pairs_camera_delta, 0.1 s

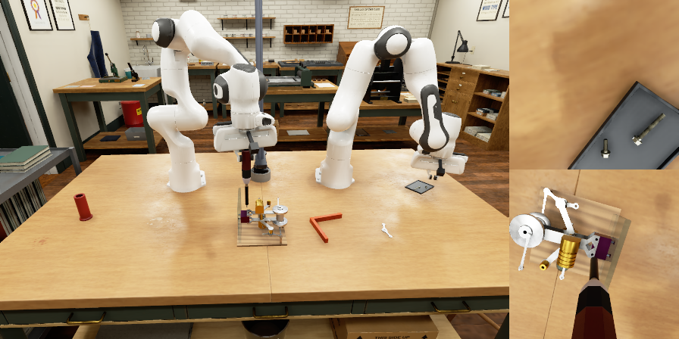R -28 -41 955, 0 90 43, -96 13 -25, 28. L 795 33 1298, 0 90 43, -93 -16 33, 10. Camera 674, -1 -90 -43

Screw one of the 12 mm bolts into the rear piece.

R: position x=+0 y=-1 z=+0 grip=-28 | L: position x=-5 y=-2 z=+10 rotation rx=+0.0 ry=+0.9 rz=+0.1
